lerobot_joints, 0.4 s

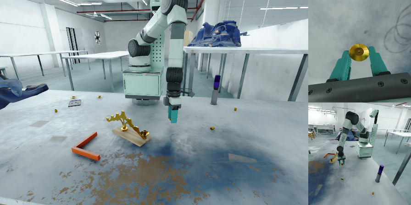R joints -49 53 -16 114 42 19 68, 349 219 51, 0 0 -100, 94 34 0, 41. Camera 1032 231 401, -92 -14 -36, -15 99 0
{"j1.pos": -48.8, "j2.pos": 53.1, "j3.pos": -16.2, "j4.pos": 113.7, "j5.pos": 42.5, "j6.pos": 18.8, "j7.pos": 68.2, "grip.pos": 43}

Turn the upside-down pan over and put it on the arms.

{"j1.pos": -46.0, "j2.pos": 47.2, "j3.pos": -23.4, "j4.pos": 116.8, "j5.pos": 43.1, "j6.pos": 24.7, "j7.pos": 73.8, "grip.pos": 40}
